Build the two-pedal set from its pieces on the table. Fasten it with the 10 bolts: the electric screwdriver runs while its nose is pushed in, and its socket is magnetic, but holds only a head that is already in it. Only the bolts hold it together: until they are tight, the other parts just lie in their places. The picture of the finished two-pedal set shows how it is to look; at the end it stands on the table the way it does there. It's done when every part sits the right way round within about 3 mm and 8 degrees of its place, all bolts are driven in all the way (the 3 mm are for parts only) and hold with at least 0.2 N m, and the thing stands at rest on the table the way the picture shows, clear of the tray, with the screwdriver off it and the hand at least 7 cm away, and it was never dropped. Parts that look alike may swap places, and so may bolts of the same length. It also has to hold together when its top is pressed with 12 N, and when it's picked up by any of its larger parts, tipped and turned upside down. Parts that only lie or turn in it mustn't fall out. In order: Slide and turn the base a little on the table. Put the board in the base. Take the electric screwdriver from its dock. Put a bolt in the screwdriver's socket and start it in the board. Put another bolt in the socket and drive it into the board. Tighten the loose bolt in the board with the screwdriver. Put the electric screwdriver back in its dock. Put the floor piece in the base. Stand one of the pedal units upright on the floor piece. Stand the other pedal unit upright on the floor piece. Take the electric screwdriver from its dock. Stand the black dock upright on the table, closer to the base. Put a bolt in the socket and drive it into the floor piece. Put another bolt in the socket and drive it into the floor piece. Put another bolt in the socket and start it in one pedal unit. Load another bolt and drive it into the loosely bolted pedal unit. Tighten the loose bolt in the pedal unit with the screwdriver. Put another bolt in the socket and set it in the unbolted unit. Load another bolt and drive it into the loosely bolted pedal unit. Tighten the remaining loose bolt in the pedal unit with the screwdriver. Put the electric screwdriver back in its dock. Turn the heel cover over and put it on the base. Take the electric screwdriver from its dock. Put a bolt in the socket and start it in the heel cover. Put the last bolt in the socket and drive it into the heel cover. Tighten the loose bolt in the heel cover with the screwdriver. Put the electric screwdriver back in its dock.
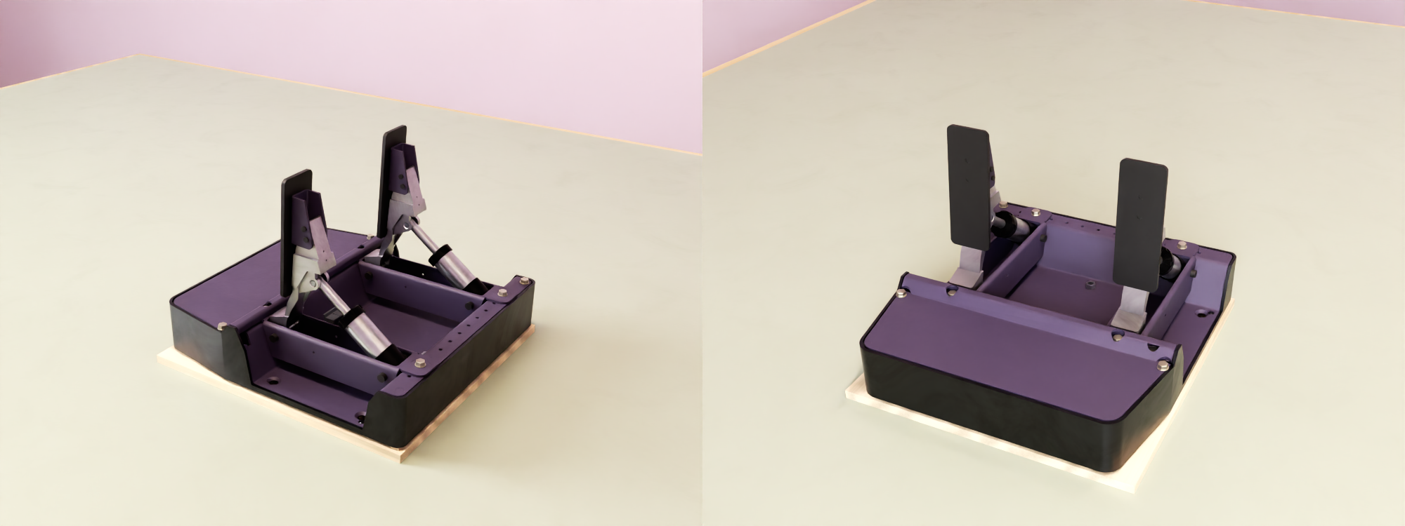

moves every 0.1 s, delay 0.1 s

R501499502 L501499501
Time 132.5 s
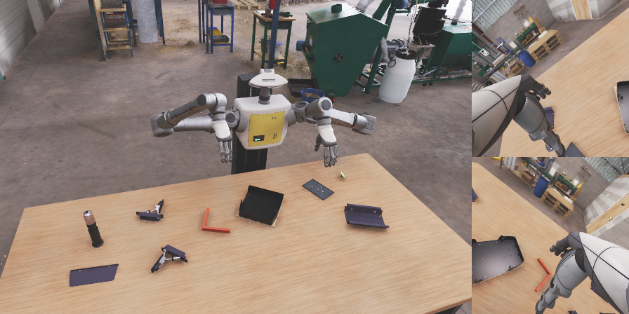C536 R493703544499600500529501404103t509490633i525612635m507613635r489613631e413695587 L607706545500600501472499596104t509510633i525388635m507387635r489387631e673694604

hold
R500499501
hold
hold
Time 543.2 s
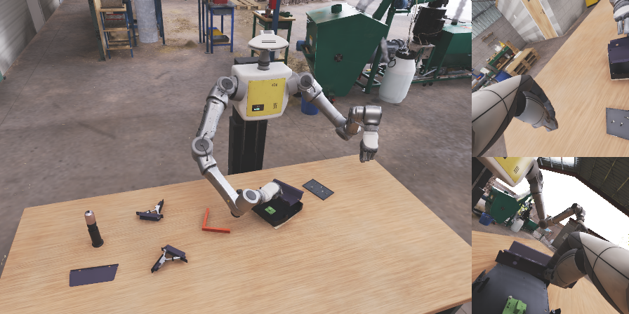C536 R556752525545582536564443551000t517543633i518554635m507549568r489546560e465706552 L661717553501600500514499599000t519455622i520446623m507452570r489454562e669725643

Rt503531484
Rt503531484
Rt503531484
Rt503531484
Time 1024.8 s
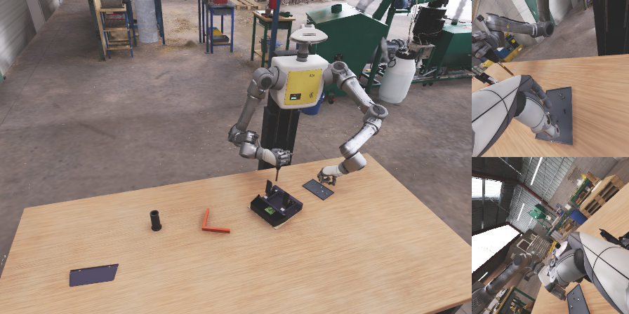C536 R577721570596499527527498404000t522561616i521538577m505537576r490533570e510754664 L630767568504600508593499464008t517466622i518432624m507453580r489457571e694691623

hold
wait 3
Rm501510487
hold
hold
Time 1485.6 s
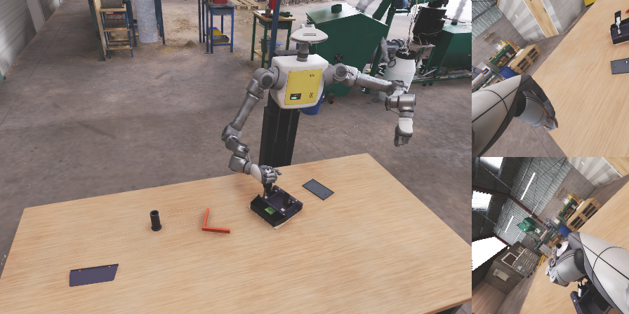C536 R561729540600502508508496400000t522562616i521539576m506538575r490534569e500745648 L719717591501600500516500599000t519454622i520444623m507452570r489455563e754683697

hold
hold
hold
R499502501
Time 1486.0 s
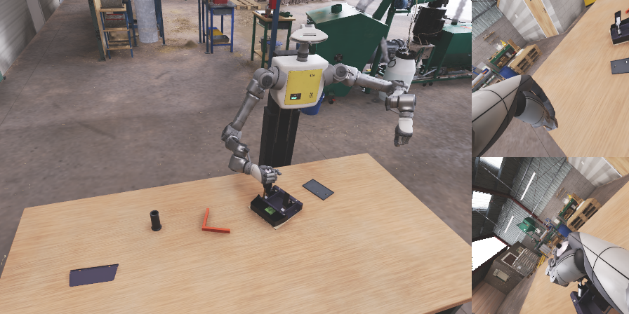C536 R561729540600502508508496400000t522562616i521539576m506538575r490534569e500745648 L719717591501600500516500599000t519454622i520444623m507452570r489455563e754683697

hold
hold
R499502500
hold
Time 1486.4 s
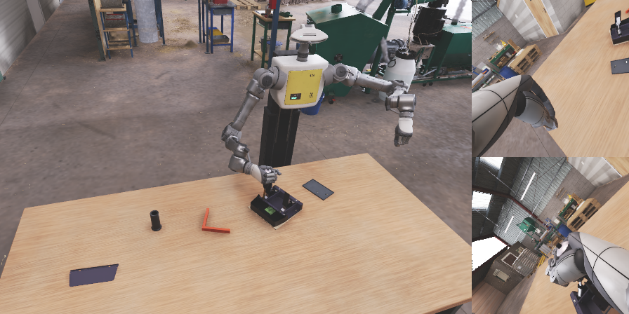C536 R561730540600502508508496400000t522562616i521539576m506538575r490534569e500745648 L719717591501600500516500599000t519454622i520444623m507452570r489455563e754683697

R500502501
hold
hold
R499502501m499508487
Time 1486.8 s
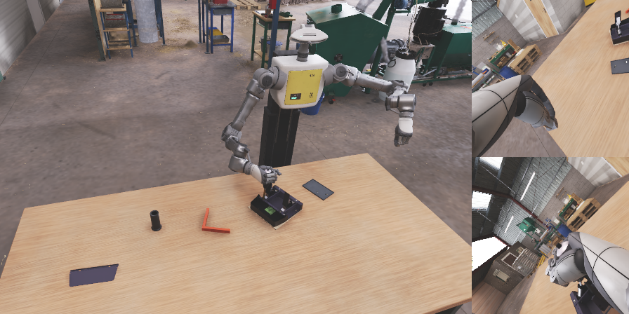C536 R561730540600502508508496400000t522562616i521539576m506538575r490534569e500745648 L719717591501600500516500599000t519454622i520444623m507452570r489455563e754683697

hold
hold
R499502501
hold
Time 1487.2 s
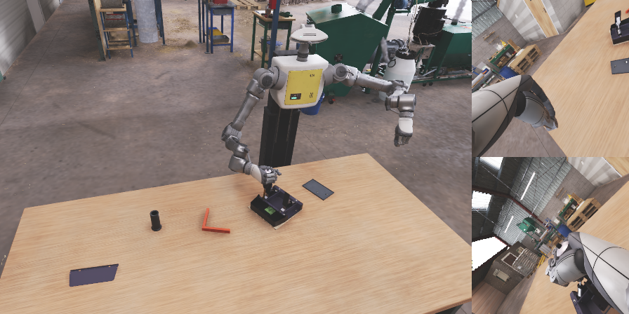C536 R561730540600501508508496400000t522562616i521539576m506537575r490534569e500745648 L719717591501600500516500599000t519454622i520444623m507452570r489455563e754683697

Rm500509488
hold
hold
hold
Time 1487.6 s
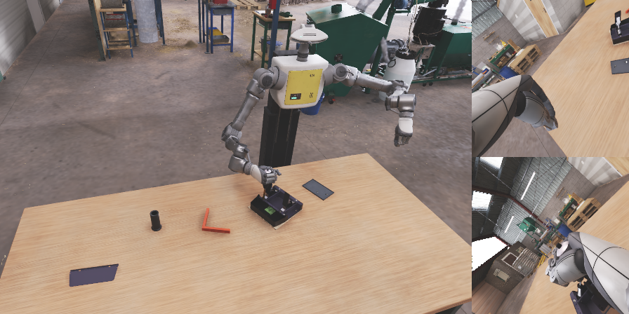C536 R561730540600501508508496400000t522562616i521539575m506537575r490534569e500745648 L719717591501600500516500599000t519454622i520444623m507452570r489455563e754683697

hold
hold
Rm500509489
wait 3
R499499501
R498497501
R498496502500497499500
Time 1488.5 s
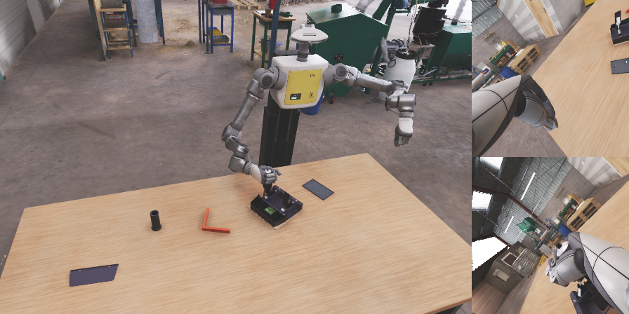C536 R561730540600501508508496400000t522562616i521539576m506538575r490534569e500745648 L719717591501600500516500599000t519454622i520444623m507452570r489455563e754683697

R498496503500495499500
R499494503500496499500
R500493502
R501491500500502501500
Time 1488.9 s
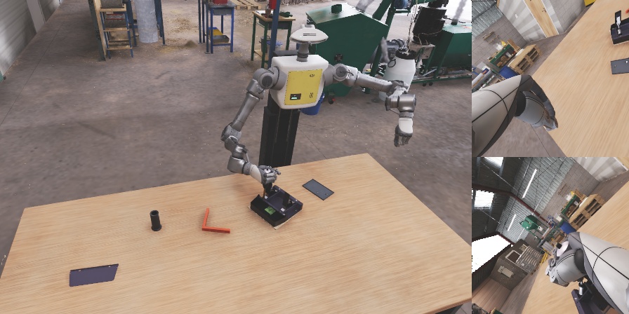C536 R560729541599500513513497401000t522562616i521539576m506538575r490534569e500744647 L719717590501600500516499599000t519454622i520444623m507452570r489455563e754683698

R501489499500505501500
R501487499
R500487500499502500500
R500490501
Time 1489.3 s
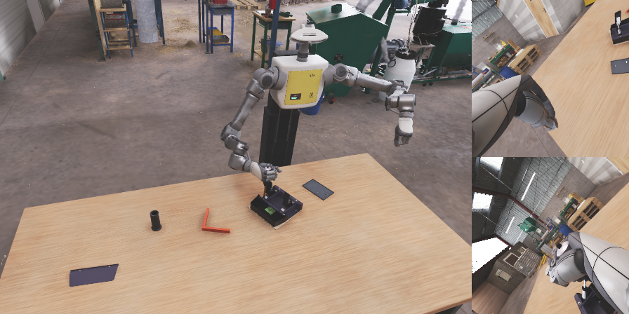C536 R560725540600500509509497400000t522562616i521539576m506538575r490534569e499744647 L719717591501600500516500599000t519454622i520444623m507452570r489455563e754683698

hold
hold
R500499501500500501500r500510490
hold
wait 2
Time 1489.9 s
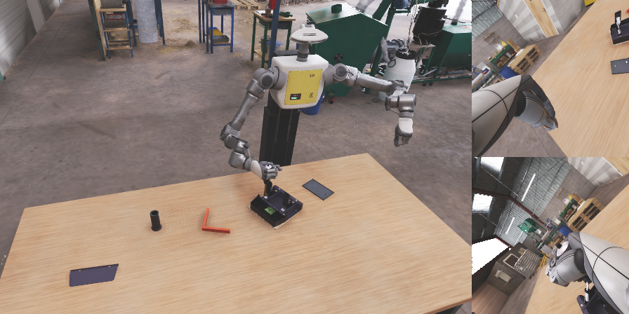C536 R561723540600500508508497400000t522562616i521539576m506538575r490534569e498744647 L719717591501600500516500599000t519454622i520444623m507452570r489455563e754683698

hold
hold
hold
hold
Rr499510491
hold
hold
hold
hold
hold
Ri500508486
hold
hold
Rm501509489
hold
hold
hold
Ri501508486
hold
Rm500509488
hold
hold
Rr499510490
hold
Ri501508485
hold
hold
Rm499509488
hold
hold
hold
hold
hold
Rm500509488r499510491
hold
hold
hold
hold
hold
hold
hold
Rm501509488
hold
hold
hold
hold
Rm500509488
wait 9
Rm499509488
hold
hold
hold
hold
hold
Ri500508485m500509488
hold
hold
hold
hold
hold
Rm501509488
hold
Ri501508485
hold
hold
hold
hold
hold
hold
Rm500509488
Rr500510490
hold
hold
hold
hold
hold
Rm499508488
hold
hold
Rr499510491
hold
hold
Rm500509488
hold
hold
Ri501507485
hold
hold
hold
hold
Rm501509488
hold
hold
hold
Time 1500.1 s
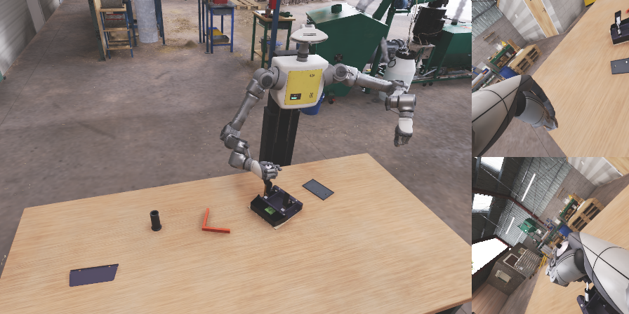C536 R561723540600500508508497400000t522562616i521539576m506538575r490534569e498744647 L719717591501600500516500599000t519454622i520444623m507452570r489455563e754683698

hold
Rm500509488
hold
hold
Rr499510491
hold
hold
hold
hold
Rm499509488
hold
hold
hold
hold
Rm500509488
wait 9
Rm501509488
hold
hold
R499496501
R500492502m500509488
R501484502i500508484
R500474501
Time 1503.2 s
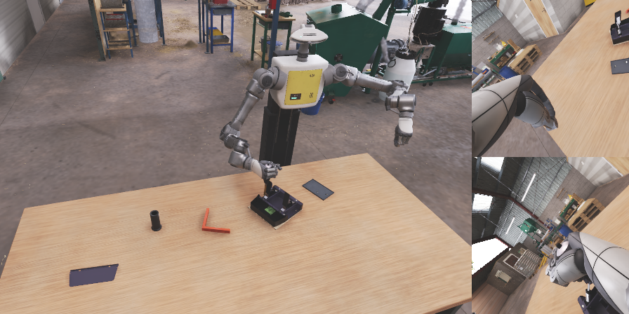C536 R561721540600500508508497400000t522562616i521539576m506538575r490534569e498743647 L719717591501600500516500599000t519454622i520444623m507452570r489455563e754683698

R499465501
R498458501
R498455501
R499458501
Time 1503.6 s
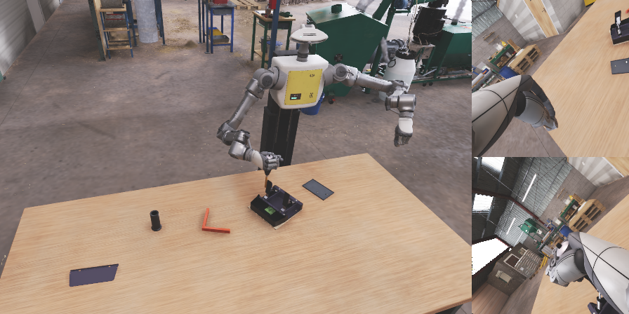C536 R560704540600500508508497400000t522562616i521539576m506538575r490534569e492737643 L719717591501600500516500599000t519454622i520444623m507452570r489455563e754683698

R500466502
R500475502
R499484502
hold
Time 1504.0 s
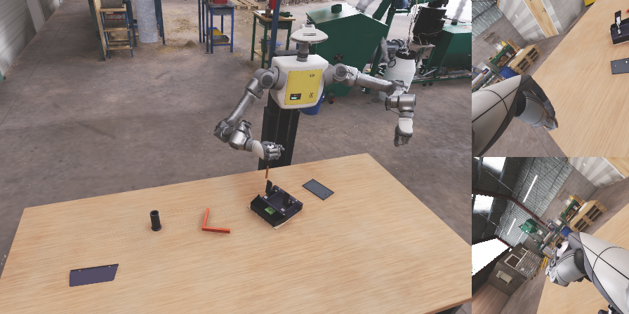C536 R560693540600500508508497400000t522562616i521539576m506538575r490534569e489734640 L719717591501600500516500599000t519454622i520444623m507452570r489455563e754683698

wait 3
Rm499509488
hold
Ri501508485
R500498501 B500495500
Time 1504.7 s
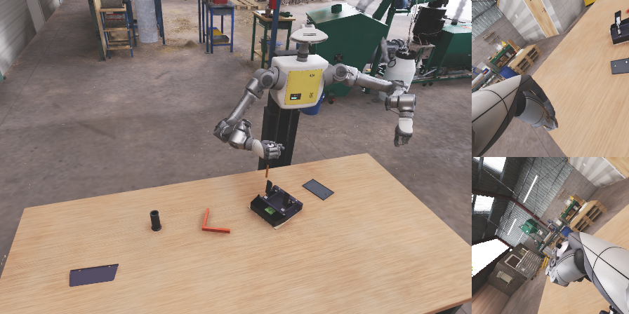C536 R560693540600499508508497400000t522562616i521539576m505538575r490534569e489733640 L719717591501600500516500599000t519454622i520444623m507452570r489455563e754683698

B499486500
B499476500
Rm500509488 B499466500
B499457500
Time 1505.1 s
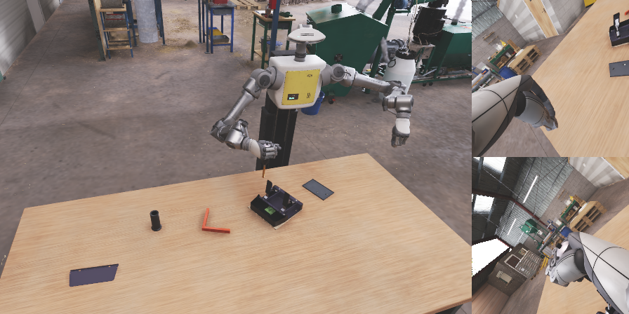C536 R552692539600500508508496400000t522562616i521539576m505538575r490534569e480733638 L711717589500600500516500599000t519454622i520444623m507452570r489455563e745683695

B498449500
B498443500
B497438500
B497433500
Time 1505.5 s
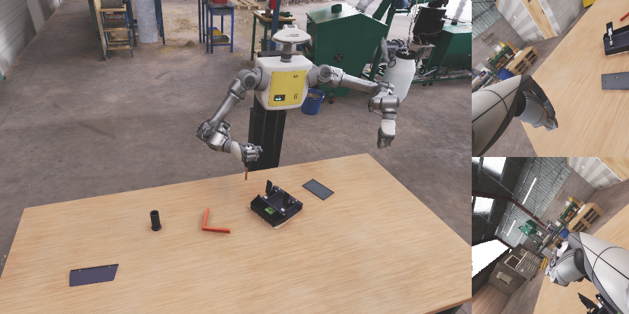C536 R532693534600500508508497400000t522562616i521539576m506538575r490534569e464733634 L691717584500600500516500599000t519454622i520444623m507452570r489455563e728683692

Rm501509489 B497431499
B497429499
B497430500
B498431500
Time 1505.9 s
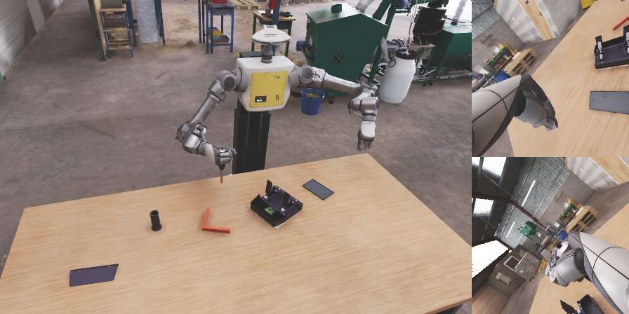C536 R503693527600499508508497400000t522562616i521539576m506538575r490534569e436733628 L662717577501600500516499599000t519454622i520444623m507452570r489455563e700683685

B498435500
Rr499510490 B498441500
B498447500
Rm500509488 B498454499
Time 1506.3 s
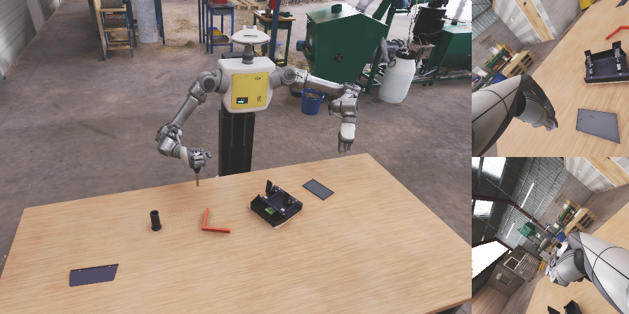C536 R474693520600499508508497400000t522562616i521539576m506538575r490534569e404733620 L633717570501600500516499599000t519454622i520444623m507452570r489455563e669683677

B498462500
B499471500
B499482500
B500492500
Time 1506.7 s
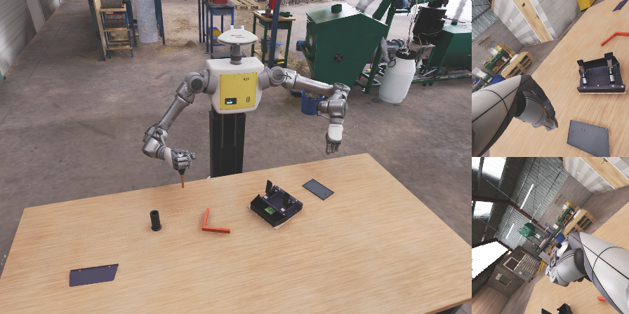C536 R461693517600499508508497400000t522562616i521539576m506538575r490534569e391733617 L621716567501600500516499599000t519454622i520444623m507452570r489455563e656683675

hold
hold
hold
hold
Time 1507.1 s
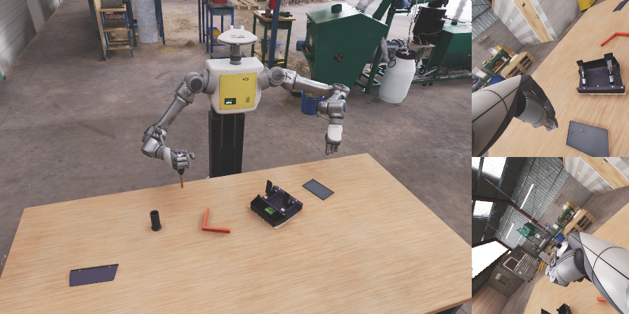C536 R463693517600500508508496400000t522562616i521539576m506538575r490534569e391733617 L621717567500600500516500599000t519454622i520444623m507452570r489455563e656683674

Rm499509488
hold
hold
Rr499510491
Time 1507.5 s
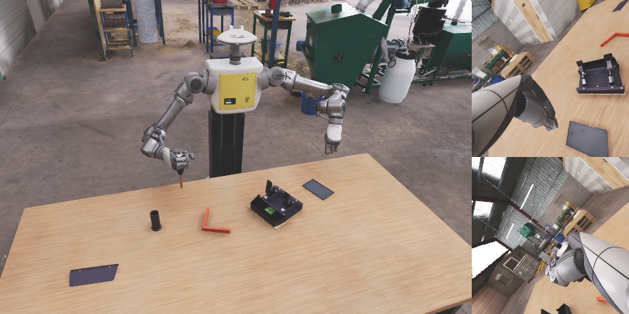C536 R462693517600499508508497400000t522562616i521539576m505538575r490534569e391733617 L621717567501600500516500599000t519454622i520444623m507452570r489455563e656683674

hold
Rm500509488
hold
hold
hold
hold
hold
hold
Rm501509488
hold
hold
hold
hold
Rm500509488
hold
Ri501507485
Rr500511491
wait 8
Rr499510490
Rm499509488
hold
hold
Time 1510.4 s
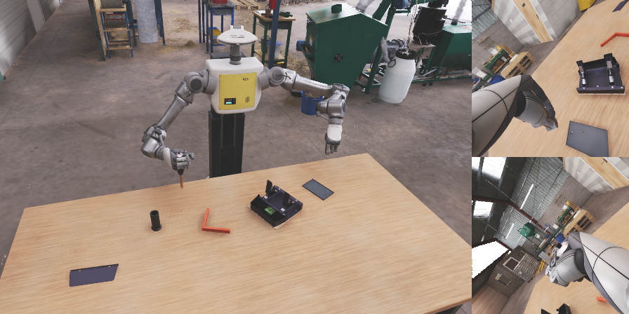C536 R462693517600499508508497400000t522562616i521539576m506538575r490534569e391733617 L621717567501600500516500599000t519454622i520444623m507452570r489455563e656683674

Ri501508485
Rm500509488
hold
hold
Rr499510491
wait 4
R497500499500501501500
R492502495500502501500
R485505489500505501500
R479508484499507500500
R472511479499509500500m501509488
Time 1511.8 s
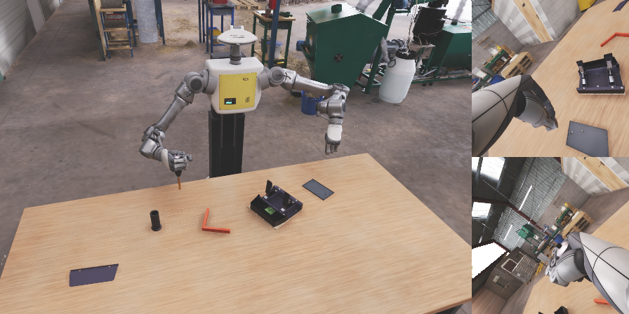C536 R458695514600500503503497400000t522562616i521539576m506538575r490534569e391734617 L621717567501600500516500599000t519454622i520444623m507452570r489455563e656683674

R467514476500511501500
R465516473500512501500
R464516472500512501500
R468517474500511500500
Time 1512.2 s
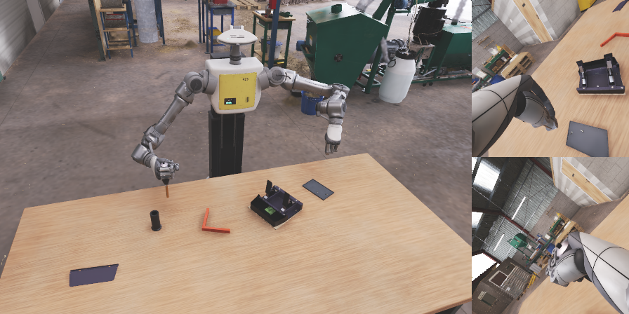C536 R445700504600499490490496401000t522562616i521539576m506538575r490534569e391734617 L621717567501600500516500599000t519454622i520444623m507452570r489455563e656683674

R473519479500509500500m500509488
R481519486500507501500
R488516492500505501500
R494512497
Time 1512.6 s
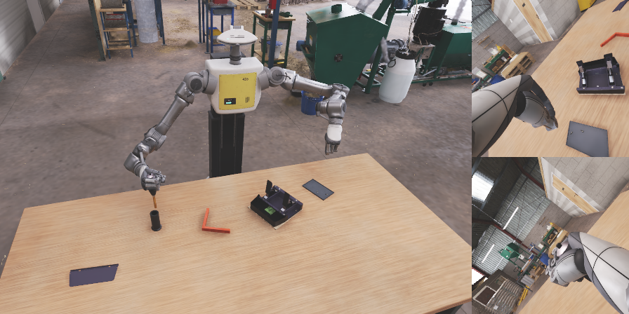C536 R433709495598499478478496403000t522562616i521539576m506538575r490534569e393735616 L621717567501600500516500599000t519454622i520444623m507452570r489455563e656683674

R498508500
R500503502
hold
Ri500508485
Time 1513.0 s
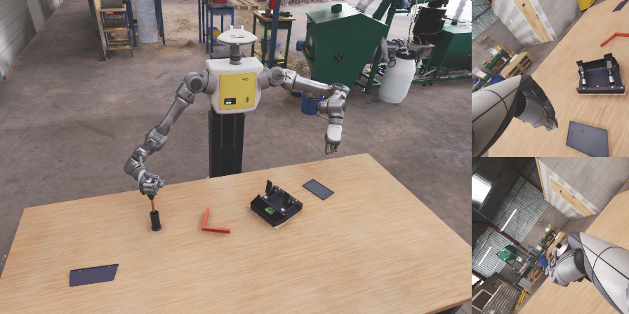C536 R432713494597499476476496403000t522562616i521539576m506538575r490534569e395736617 L621717567501600500516499599000t519454622i520444623m507452570r489455563e656683674

Rm499509488
hold
hold
hold
hold
hold
Ri501508485m500509488
hold
hold
hold
hold
hold
Rm501509488
hold
hold
hold
hold
hold
Rm500509488
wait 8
Rm499509488
R500499501501500501500
R500501502
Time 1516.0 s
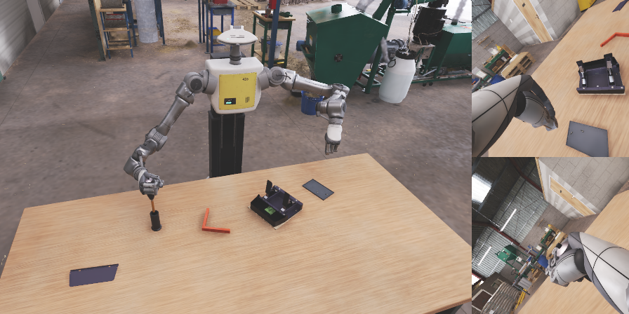C536 R432713494597499476476496403000t522562616i521539576m506538575r490534569e395736617 L621717567501600500516500599000t519454622i520444623m507452570r489455563e656683674

R500504503
R499509503
R499515503
R500522503m500509488
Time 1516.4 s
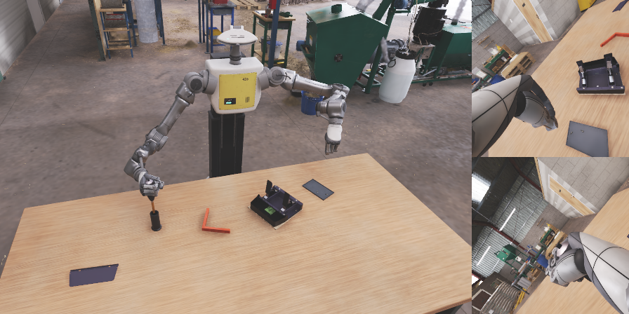C536 R431718494597499476476497403000t522562616i521539576m505538575r490534569e396737618 L621717567501600500516500599000t519454622i520444623m507452570r489455563e656683674

R500525503
R500526502
R500525502
R500525501
